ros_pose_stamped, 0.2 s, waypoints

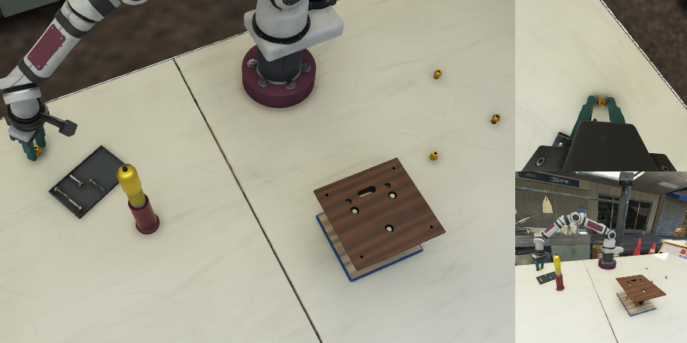R -40 -560 19, -19 -18 -97, -71 70 0, 26. Camera 719 -395 1005, -45 21 -87, 43 90 0
pose: {position: {x: -0.0396, y: -0.5600, z: 0.0187}, orientation: {x: 0.382, y: -0.915, z: 0.049, w: 0.123}}
gripper: {position: 0.0258}

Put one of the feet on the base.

pose: {position: {x: -0.0392, y: -0.5593, z: 0.0180}, orientation: {x: 0.382, y: -0.915, z: 0.049, w: 0.123}}
gripper: {position: 0.0138}
